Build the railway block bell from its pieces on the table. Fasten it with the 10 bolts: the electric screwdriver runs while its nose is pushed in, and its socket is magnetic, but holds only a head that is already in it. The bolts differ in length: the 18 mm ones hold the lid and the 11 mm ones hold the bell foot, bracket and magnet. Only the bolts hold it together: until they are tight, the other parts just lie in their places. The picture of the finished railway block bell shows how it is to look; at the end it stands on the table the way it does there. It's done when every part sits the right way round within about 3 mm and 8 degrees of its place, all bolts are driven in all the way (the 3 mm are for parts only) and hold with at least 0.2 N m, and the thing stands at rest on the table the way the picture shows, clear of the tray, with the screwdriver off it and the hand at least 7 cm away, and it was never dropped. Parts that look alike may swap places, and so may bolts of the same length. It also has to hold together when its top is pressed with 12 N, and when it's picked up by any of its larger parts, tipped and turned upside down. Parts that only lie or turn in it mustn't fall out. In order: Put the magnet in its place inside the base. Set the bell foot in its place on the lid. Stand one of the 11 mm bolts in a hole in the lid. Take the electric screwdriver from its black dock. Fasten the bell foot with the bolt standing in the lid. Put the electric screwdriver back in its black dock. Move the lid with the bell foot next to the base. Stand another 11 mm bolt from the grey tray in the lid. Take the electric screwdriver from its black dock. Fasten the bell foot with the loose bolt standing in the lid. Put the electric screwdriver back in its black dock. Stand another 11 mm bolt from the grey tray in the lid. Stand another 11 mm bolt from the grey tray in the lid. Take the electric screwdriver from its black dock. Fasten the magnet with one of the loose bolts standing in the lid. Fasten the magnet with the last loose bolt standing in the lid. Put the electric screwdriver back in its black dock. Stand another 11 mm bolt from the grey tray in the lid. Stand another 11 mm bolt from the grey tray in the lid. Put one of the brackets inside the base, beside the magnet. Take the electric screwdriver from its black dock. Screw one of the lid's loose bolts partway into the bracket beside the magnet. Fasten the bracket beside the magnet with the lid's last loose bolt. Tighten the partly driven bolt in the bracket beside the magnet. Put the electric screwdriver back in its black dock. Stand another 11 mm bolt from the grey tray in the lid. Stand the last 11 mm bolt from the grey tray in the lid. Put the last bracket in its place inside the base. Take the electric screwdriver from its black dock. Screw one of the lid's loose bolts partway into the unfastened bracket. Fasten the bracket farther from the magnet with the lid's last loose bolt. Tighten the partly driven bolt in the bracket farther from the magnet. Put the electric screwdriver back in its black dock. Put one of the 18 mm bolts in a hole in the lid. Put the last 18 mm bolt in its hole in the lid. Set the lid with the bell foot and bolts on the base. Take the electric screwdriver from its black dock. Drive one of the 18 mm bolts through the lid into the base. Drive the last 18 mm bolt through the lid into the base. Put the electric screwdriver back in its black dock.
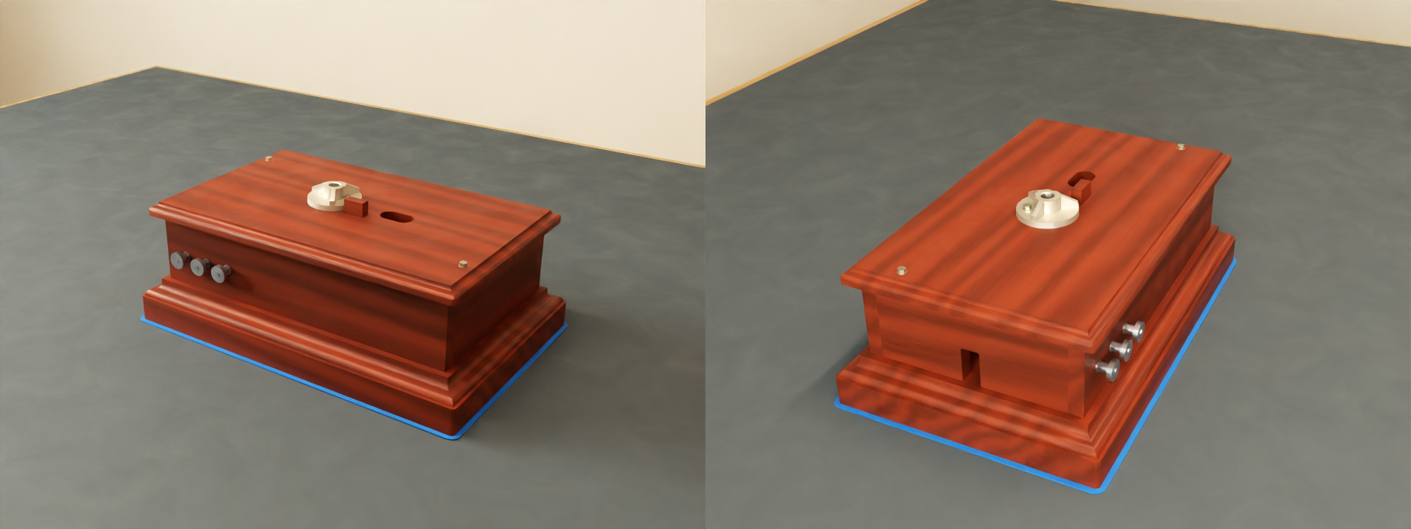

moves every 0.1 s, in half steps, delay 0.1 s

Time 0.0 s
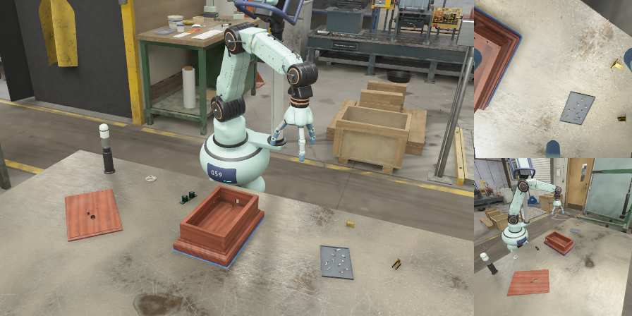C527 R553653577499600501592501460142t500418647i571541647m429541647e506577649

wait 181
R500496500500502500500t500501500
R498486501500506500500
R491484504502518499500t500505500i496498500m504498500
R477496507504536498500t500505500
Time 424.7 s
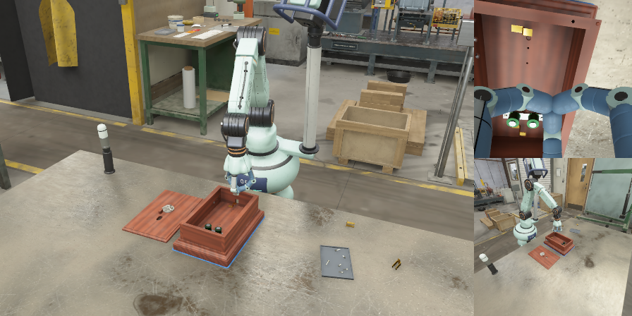C527 R512691558505600500572496430001t500491631i507504630m493504630e516577629

R583520447496480497500
R584520444498482496500
R580520442499482498500m499501501
R579522440497482499500
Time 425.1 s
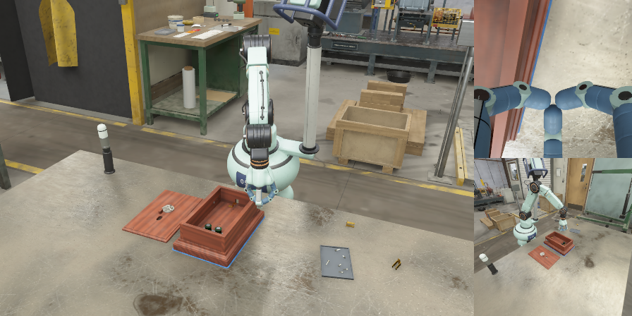C527 R530696545506600501581495441007t500489632i510506632m491506632e521583618

R582524441496482497500
R585524442498484496500
R584522444499484498500
R581520448497484499500
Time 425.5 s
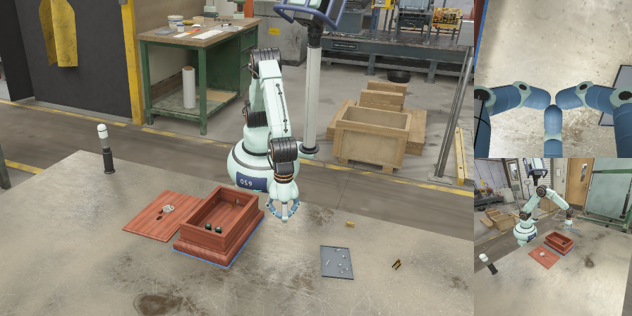C527 R546700534507600501587495451007t500489632i510506632m490506633e528592607

R581522448496482497500
R579524449497482499500
R579526447497484499500
R580526446496484497500
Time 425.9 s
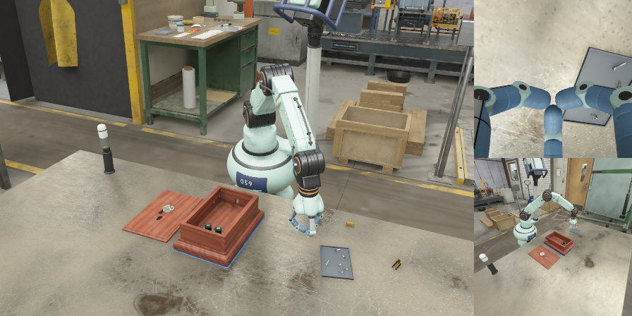C527 R564705523507600501593494463007t500489632i510506632m490506633e538604598

R577524448496486497500
R572524452497486499500
R557524462497486499500
R544524471497488499500
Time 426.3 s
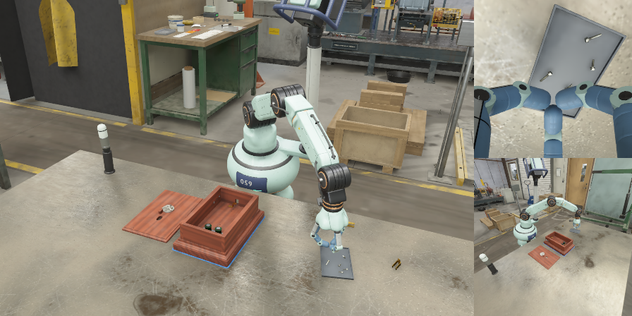C527 R580711512508600501596493474007t500489632i510506632m490506633e547620590

R526522480499492498500
R512522489499494498500
R504516494
hold
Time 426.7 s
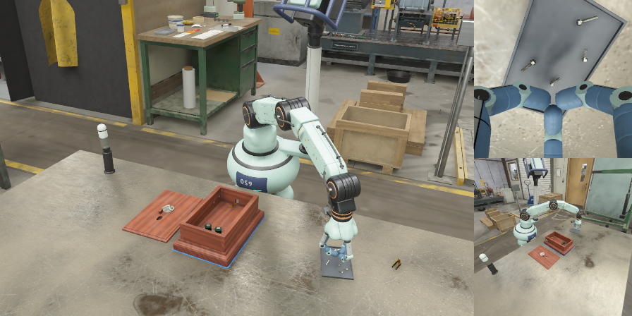C527 R583715509508600501597492478007t500489632i510506632m490506633e550627588

R500500500
hold
hold
hold
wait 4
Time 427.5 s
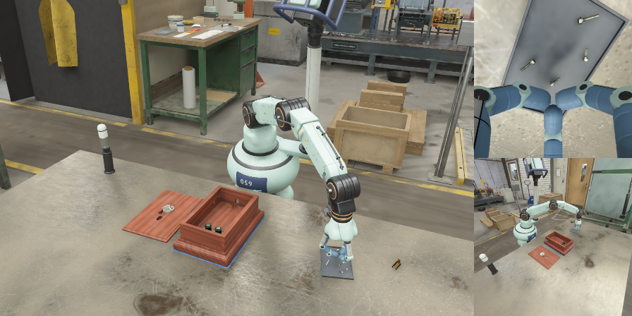C527 R584715509508600500597492478007t500489632i510506632m490506633e550627588

hold
R500506500
R502520499500496500500
R502528499500494500500
R503528496500496500500
R503524496498496501500
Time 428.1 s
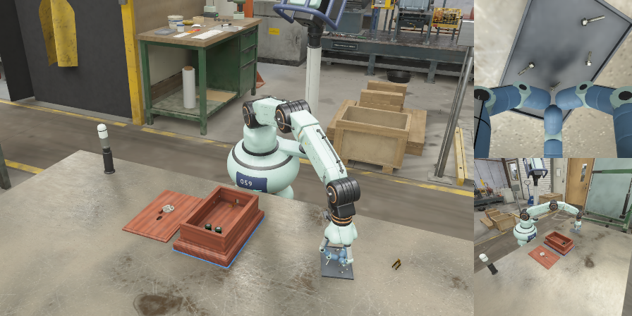C527 R584720509508600501598492481007t500489632i510506632m490506633e550631587

R502520499
R500514500
hold
hold
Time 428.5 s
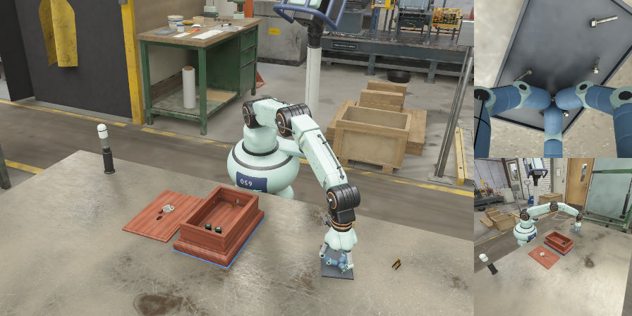C527 R584723509508600500598492482007t500489632i510506632m490506633e551632586

hold
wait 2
R500502500
R500508500
R500512500
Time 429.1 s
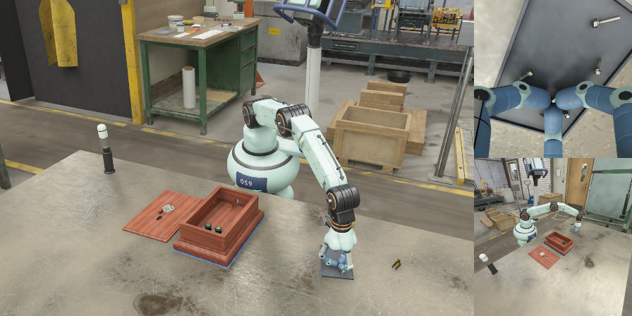C527 R584724509508600500598492482007t500489632i509506632m490506633e551633586

R500514500
Ri501500502
hold
Ri503501504
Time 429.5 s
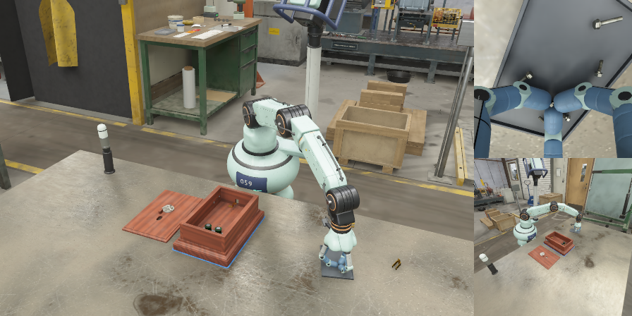C527 R584725509508600500598492482005t500489632i508505630m490506633e551633586

Rt500499501i503501505
Rt500504501i499499503
hold
Rt500502501i498499503
